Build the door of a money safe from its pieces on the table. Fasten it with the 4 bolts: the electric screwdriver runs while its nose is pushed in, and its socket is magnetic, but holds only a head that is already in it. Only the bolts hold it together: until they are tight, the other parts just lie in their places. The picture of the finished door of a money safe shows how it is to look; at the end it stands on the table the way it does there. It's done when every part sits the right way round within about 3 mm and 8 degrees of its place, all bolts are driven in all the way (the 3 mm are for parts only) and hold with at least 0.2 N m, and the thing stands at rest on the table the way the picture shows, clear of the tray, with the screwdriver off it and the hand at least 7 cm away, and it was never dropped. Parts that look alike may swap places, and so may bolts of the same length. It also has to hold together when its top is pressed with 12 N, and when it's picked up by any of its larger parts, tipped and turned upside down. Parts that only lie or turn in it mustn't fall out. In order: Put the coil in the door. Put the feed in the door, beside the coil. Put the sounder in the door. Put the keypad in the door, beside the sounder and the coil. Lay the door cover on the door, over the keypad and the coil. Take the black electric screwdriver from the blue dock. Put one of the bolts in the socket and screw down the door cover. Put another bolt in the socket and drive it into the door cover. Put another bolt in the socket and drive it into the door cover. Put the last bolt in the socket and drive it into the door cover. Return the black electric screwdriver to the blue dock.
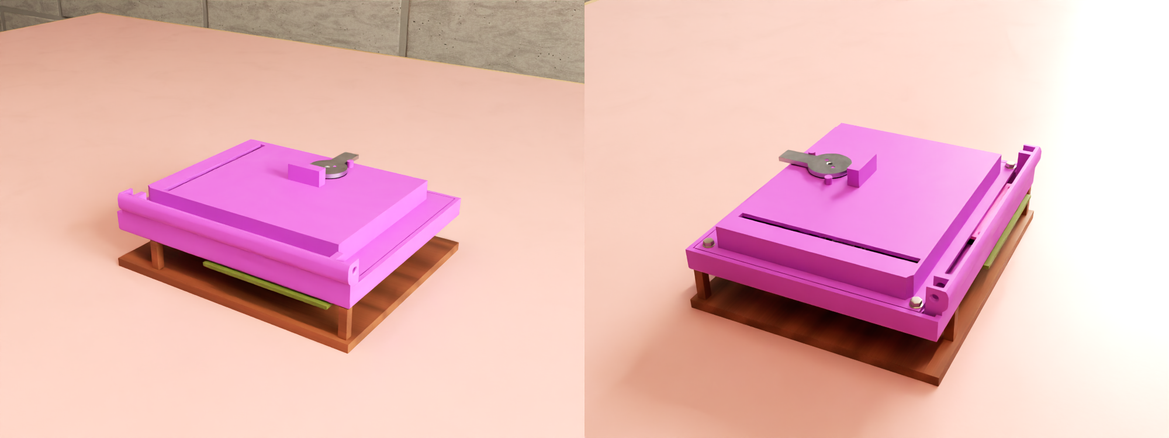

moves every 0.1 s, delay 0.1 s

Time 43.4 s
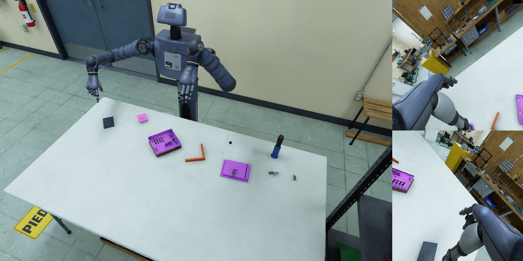C546 R341748576503600499503499400072t515488623i515606624m506544575r490540566l479539560e341731672 L487683491500600500538500593096t515512623i521394624m504394625r487393622l472396602e544696531

R497501503500499502500
R499501502
hold
hold
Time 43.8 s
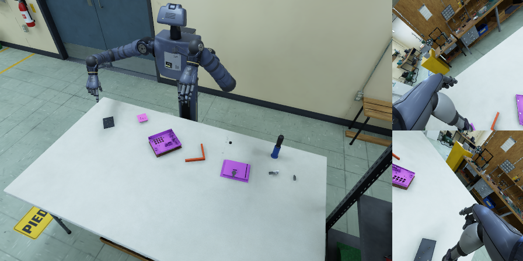C546 R340749577500600500505500400072t515488623i515606624m506544575r490540566l479539560e341730674 L487683491500600500538500593096t515512623i521394624m504394625r487393622l472396602e544696531

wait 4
R501499499 L502500500 B500500504
R503500495500499501500 L506500501500499500500 B500500511
R506500490500498501500 L512500501500498500500 B500500518
R508499487500497500500 L516500501500497500500 B500500525
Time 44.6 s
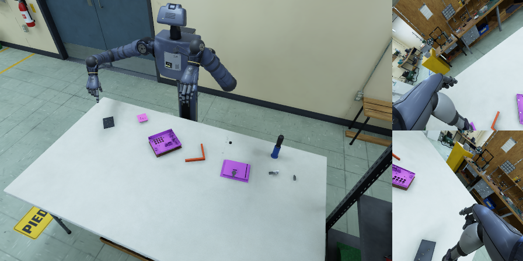C546 R341749574500600500506500400072t515488623i515606624m506544575r490540566l479539560e341730672 L490683492500600500536500593096t515512623i521394624m504394625r487393622l472396602e547696532

R509499487500497500500 L517500502500497500500e514499506 B500500531
R509500487500497500500e501508483 L516500503500497500500 B500500537
R509500488500497500500 L515499504500497500500 B500500543
R509500489500497500500e503510483 L515500504500497500500 B500500548
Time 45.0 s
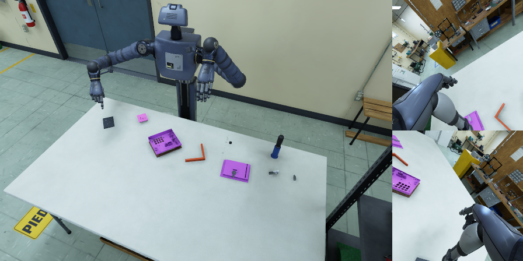C546 R352749557500600500520500402072t515488623i515606624m506544575r490540566l479539560e339731653 L511683495500600500523500597096t515512623i521394624m504394625r487393622l472396602e562696541

R510500490500498500500 L514500505500498500500e512499508 B500500553
R510500491500498500500e505509485 L513500505500498500500 B500500559
R509499492500497500500 L513499506500498501500 B500500564
R509500493 L512500506500498501500 B500500568
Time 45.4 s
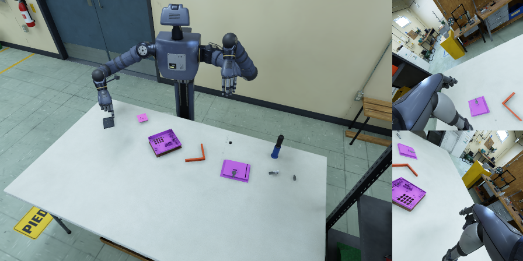C546 R376749532500600500542500409072t515488623i515606624m506544575r490540566l479539560e344735617 L544683507500600500501500600096t515512623i521394624m504394625r487393622l472396602e587696567

R509499494499498500500e507508489 L510500506500498500500e508498508 B500500571
R509499495499498500500 L508500506500498500500 B500500574
R507500496500498500500 L507499506500498500500 B500500577
R507500497 L506500506 B500500580
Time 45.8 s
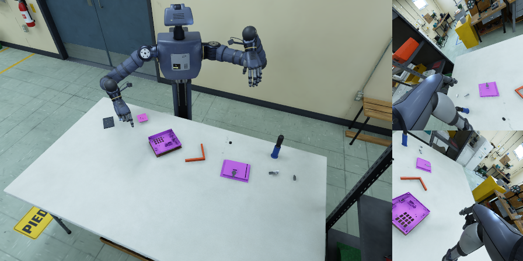C546 R408749511500600500563500422072t515488623i515606624m506544575r490540566l479539560e357738585 L577683529500600500476500597096t515512623i521394624m504394625r487393622l472396602e604696598

R507500498500499500500 L505500506500499500500 B500500583
R506499499e506505495 L505500505500498500500 B500500584
R504499499500499500500 L504499504 B500500584
R502500500 L501499503e501498505 B500500584
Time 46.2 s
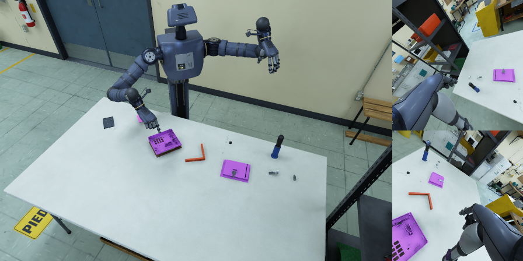C546 R442749499500600500579500439072t515488623i515606624m506544575r490540566l479539560e373739562 L602683557500600500453500589096t515512623i521394624m504394625r487393622l472396602e612696625

R501500500 B500500585
L499499501 B500500584
R499499500 B500500582
R497500500 L499500498 B500500580
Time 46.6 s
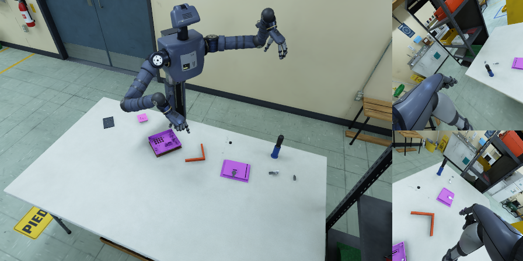C546 R481749496500600500592500462072t515488623i515606624m506544575r490540566l479539560e399740538 L621682593500600500432500573096t515512623i521394624m504394625r487393622l472396602e613695662

R496500500 L499500496500501500500 B500500578
R495500500499501500500 L498500495 B500500576
R494500499 L498500494500501500500 B500500572
R492499498500502500500 L498500493500501500500 B500500568
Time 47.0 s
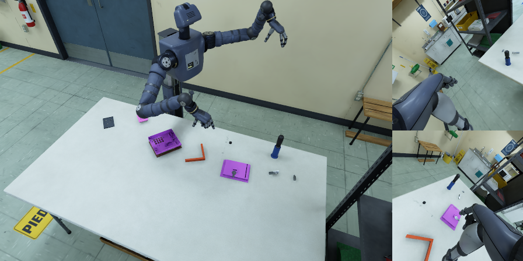C546 R515749501500600500599500484072t515488623i515606624m506544575r490540566l479539560e426740524 L629683628500600500417500556096t515512623i521394624m504394625r487393622l472396602e605695693

R491500497 L499500492500502500500 B500500563
R491500496500502500500 L499500490 B500500559
R490500495500502500500e487494502 L500500489501502500500e504502488 B500500554
R489500495500502500500 L500499488501502500500 B500500549
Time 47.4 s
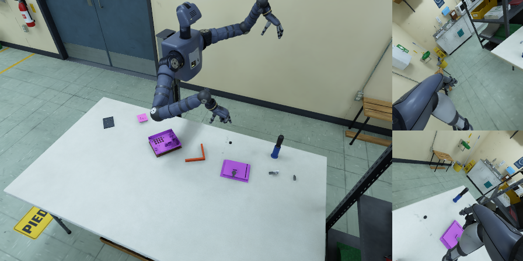C546 R542749512500600500600500503072t515488623i515606624m506544575r490540566l479539560e451738516 L630683658500600500408500539096t515512623i521394624m504394625r487393622l472396602e593695719

R489500494500502500500 L501500487500502500500 B500500543
R489500494500503500500 L501500486500503499500 B500500537
R488500493500503500500e483492499 L502499485500503499500e506502488 B500500531
R487500492500503500500 L502499485500503500500 B500500525
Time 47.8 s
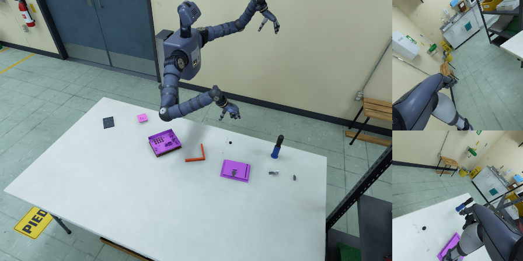C546 R553749518500600500599500511072t515488623i515606624m506544575r490540566l479539560e459736515 L628683671500600500405500532096t515512623i521394624m504394625r487393622l472396602e587695727

R487500491 L502500484500503500500 B500500518
R487500491501503500500e482492499 L502500484500503500500e506502486 B500500511
R486500491500503500500 L502500484500503500500
R487500492500503500500 L502500484500503500500 B503500501
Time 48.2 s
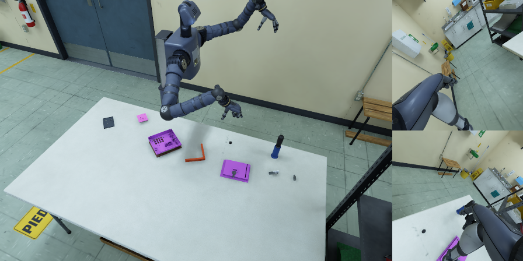C546 R555749519500600500599500513072t515488623i515606624m506544575r490540566l479539560e459733513 L628683673500600500405500530096t515512623i521394624m504394625r487393622l472396602e585696727

R490500494e487495500 L502500487 B510500500
R495500496500501500500 L503500493500501500500 B517500500
R500501497e494493499 L505502496 B524500499
Le501502497 B532500499
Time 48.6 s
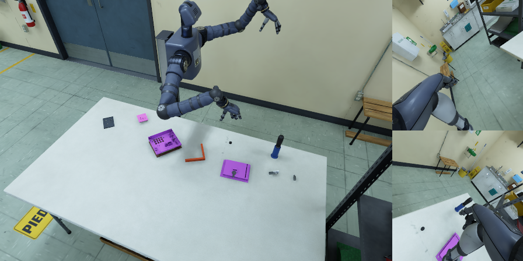C546 R555749515501600500599499510072t515488623i515606624m506544575r490540566l479539560e459730511 L633682667500600500406500533096t515512623i521394624m504394625r487393622l472396602e593695721

B539500500
B544500500
B550500500
B556500500
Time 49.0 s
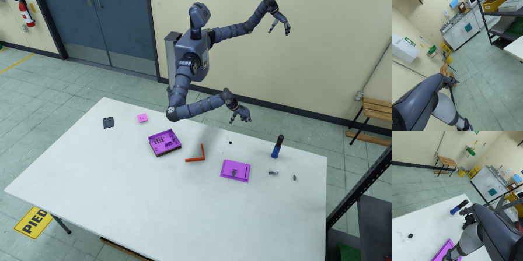C546 R572749509500600500600500510072t515488623i515606624m506544575r490540566l479539560e477730504 L650682660500600500406500533096t515512623i521394624m504394625r487393622l472396602e611696714

B560500500
B563500500
R501501500 B567500500
B569500500
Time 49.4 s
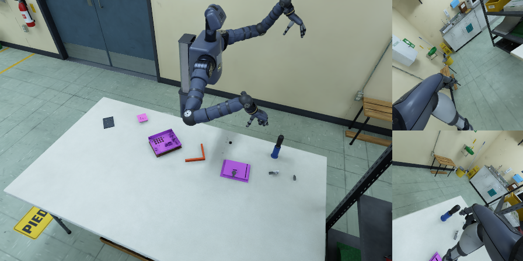C546 R597749500500600500599500510072t515488623i515606624m506544575r490540566l479539560e503730495 L676683651500600500406500533096t515512623i521394624m504394625r487393622l472396602e637696705

B571500500
L500500500 B572500500
B572500500
R500500500500501500500 B570500500
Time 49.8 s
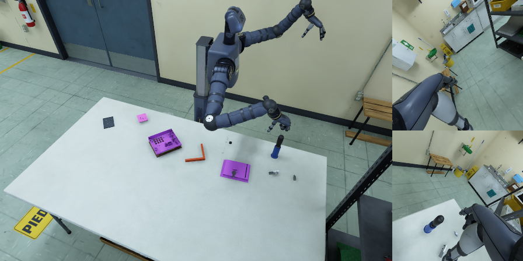C546 R627749490500600500599500510072t515488623i515606624m506544575r490540566l479539560e533730485 L705683641500600500406500533096t515512623i521394624m504394625r487393622l472396602e666696694

B569500500
R499499500500500500500 B567500500
B563500500
B559500500
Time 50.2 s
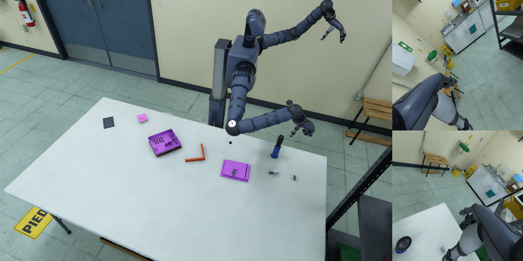C546 R652749481500600500600500509072t515488623i515606624m506544575r490540566l479539560e554730477 L730683632500600500406500533096t515512623i521394624m504394625r487393622l472396602e688696687

B555500500
B551500501
B545500501
B538500500
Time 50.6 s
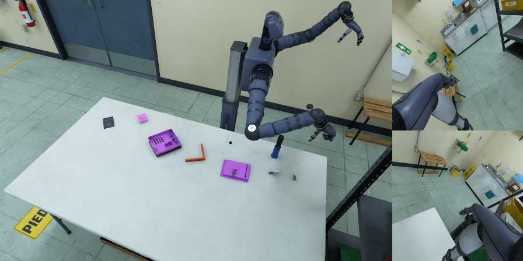C546 R678749472500600500600500510072t515488623i515606624m506544575r490540566l479539560e582730467 L756683623500600500406500533096t515512623i521394624m504394625r487393622l472396602e715696677

B531500500
R497499501 B524500500
B517500500
B510500500
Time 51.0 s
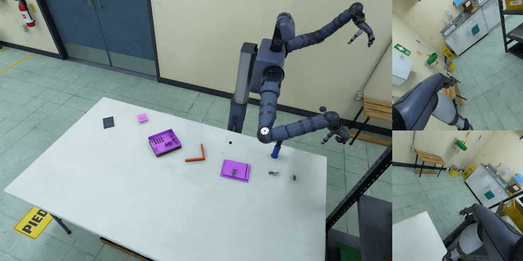C546 R689749468500600500600500510072t515488623i515606624m506544575r490540566l479539560e591730464 L767683619500600500406499533096t515512623i521394624m504394625r487393622l472396602e724696674

L498499500 B504500497
R494499498500501500500 L499499495500501500500 B500500486
R484499492500503500500 L500499484500503500500 B499500469
R474500485500505500500 L501499469500506500500 B500500453
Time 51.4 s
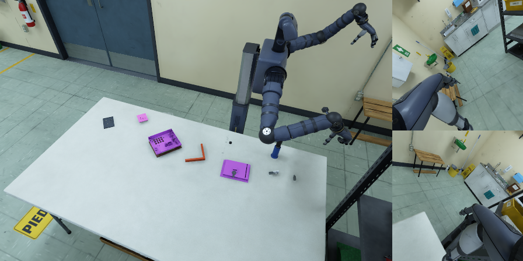C546 R686749465500600500600500506072t515488623i515606624m506544575r490540566l479539560e585731465 L770683613499600500407499537096t515512623i521394624m504394625r487393622l472396602e730696666

R469502483500507500500e483522518 L501499462500507500500 B500500442
R472502486500506500500 L500500466501506499500 B500500436
R480500493500504500500 L498500479500503499500 B500500437
Re500508505 B500500444
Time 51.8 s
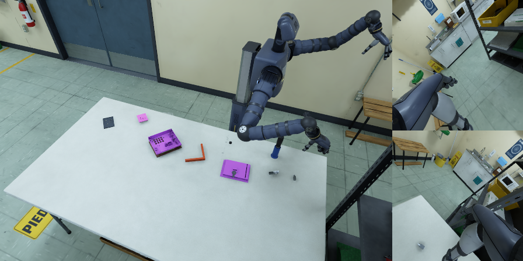C546 R653749451500600500598500482072t515488623i515606624m506544575r490540566l479539560e563738477 L769683576500600501418499558096t515512623i521394624m504394625r487393622l472396602e739694642

R506498504500499501500 L501499509499499500500 B500500456
R520499505500496501500 L506501521500497500500 B500500472
R530499505500494500500 L509501530500495500500 B500500489
R534499507500494500500 L509501535500493500500
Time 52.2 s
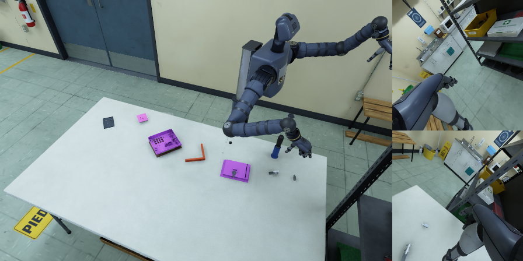C546 R634749447500600500595500470072t515488623i515606624m506544575r490540566l479539560e548738484 L764682556500600500426500567096t515512623i521394624m504394625r487393622l472396602e744694626

R529499507499495500500 L507500531500494501500
R517499505499497500500e506489490 L504500519500497501500
R507500501500498499500 L500499507500499500500
R502501499e498494499 L499499501
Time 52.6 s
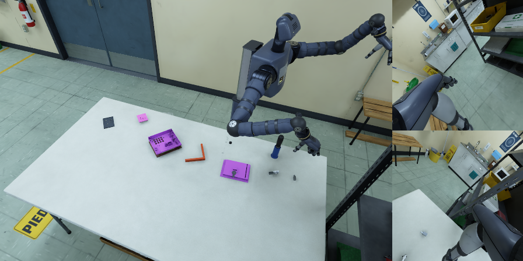C546 R645749450499600499597501477072t515488623i515606624m506544575r490540566l479539560e552731477 L768683569499600500421500561096t515512623i521394624m504394625r487393622l472396602e745696634

hold
hold
hold
L500500501
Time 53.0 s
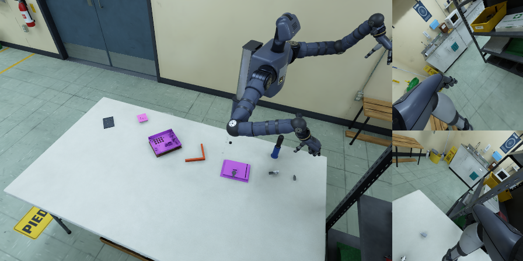C546 R646749449500600500598500478072t515488623i515606624m506544575r490540566l479539560e552729477 L768683569500600500421500561096t515512623i521394624m504394625r487393622l472396602e745696634

hold
hold
L500500500
hold
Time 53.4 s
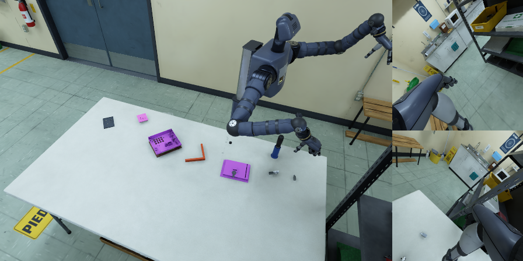C546 R646749449500600500598500478072t515488623i515606624m506544575r490540566l479539560e552729477 L768683569500600500421500561096t515512623i521394624m504394625r487393622l472396602e745696634

hold
hold
hold
hold
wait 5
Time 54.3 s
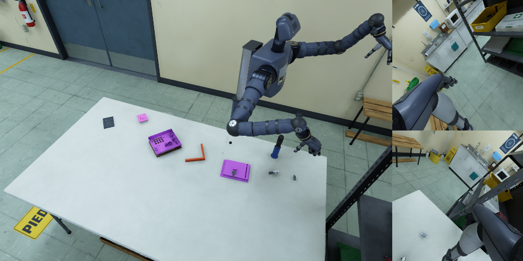C546 R646749449500600500598500478072t515488623i515606624m506544575r490540566l479539560e552729477 L768683569500600500421500561096t515512623i521394624m504394625r487393622l472396602e745696634

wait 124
R500505500
R500513500t500501500i500499500
R502524501t500509502i500491502
R503535501t500512501i500488501
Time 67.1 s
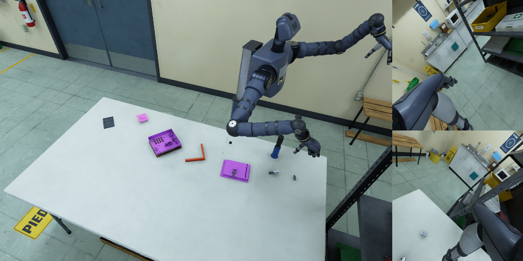C546 R646753449500600500598500478070t515489623i515604624m506544575r490540566l479539560e552731478 L768683569500600500421500561096t515512623i521394624m504394625r487393622l472396602e745696634

R503541502t500515501i500485501
R503541503t500511500i500488500
R503536504t500511500i500488500
R502529502t500512500i500488500
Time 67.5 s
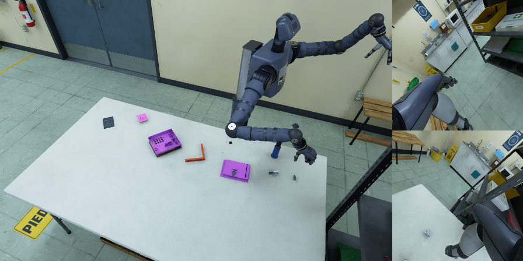C546 R648770450500600500598500478044t515505625i515586625m506544575r490540566l479539560e552738482 L768683569500600500421500561096t515512623i521394624m504394625r487393622l472396602e745696634

R502526501t500511500i500488500
R501526501t500510500i500488500
R501530502t500509500i500490500
R502534502t500509500i500495500
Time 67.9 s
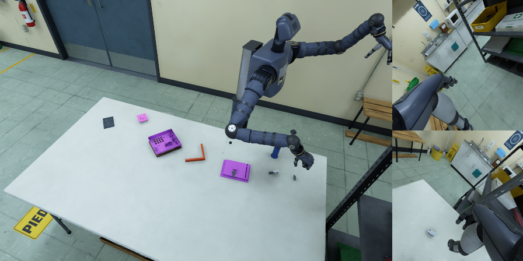C546 R648782451500600500598500478023t515519625i516571626m506544575r490540566l479539560e552743485 L768683569500600500421500561096t515512623i521394624m504394625r487393622l472396602e745696634

R503533503t500503499i500494499
R502529502t501518495i502479494m500500497r500500498l500500498
R502528501t503531488i505467486r500500497l501500497
R502530501t503530488i505472486m500500497r500500497
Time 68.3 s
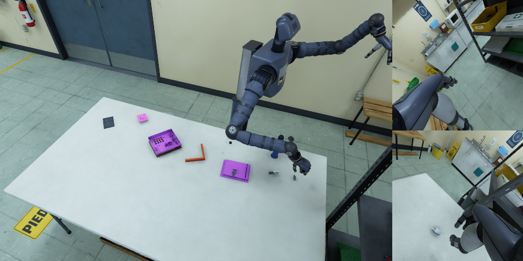C546 R649798452500600500598500478000t516538620i518549620m506544572r490540564l479539558e554750490 L768683569500600500421500561096t515512623i521394624m504394625r487393622l472396602e745696634

R501528501t499489504i497517505m500500502r500500502l500500501
R501522501r500500502
R500513500i497516505r500500502
R500504500r500500501l500500501
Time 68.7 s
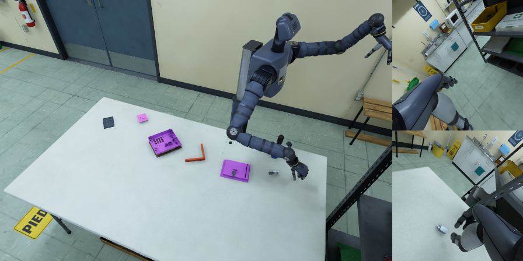C546 R650807452500600500598500478008t515530624i515563625m506544574r490540565l479539559e556753492 L768683569500600500421500561096t515512623i521394624m504394625r487393622l472396602e745696634

hold
R500500500500499500500
hold
R500499500500500500500
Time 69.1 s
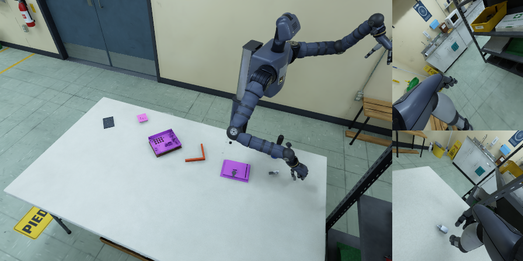C546 R650808452500600500598500479012t515527624i515565625m506544574r490540566l478539560e556754492 L768683569500600500421500561096t515512623i521394624m504394625r487393622l472396602e745696634

hold
hold
hold
hold
hold
hold
hold
R500500500
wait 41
R501506504500499500500
R503514510
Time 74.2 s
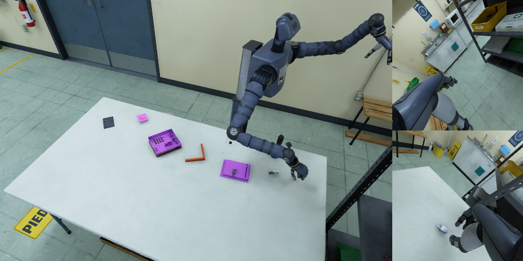C546 R650808452500600500598500479012t515527624i515565625m506544574r490540566l478539560e556754492 L768683569500600500421500561096t515512623i521394624m504394625r487393622l472396602e745696634

R504518511500498500500
R503518508
R502515505
R501513502
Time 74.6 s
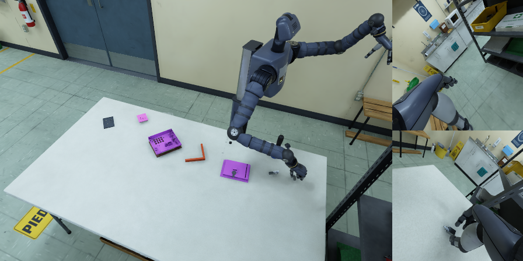C546 R651814456500600500598500481012t515527624i515565625m506544574r490540566l478539560e557757494 L768683569500600500421500561096t515512623i521394624m504394625r487393622l472396602e745696634

R500508500
R500503500
hold
Rt500503500i500498500
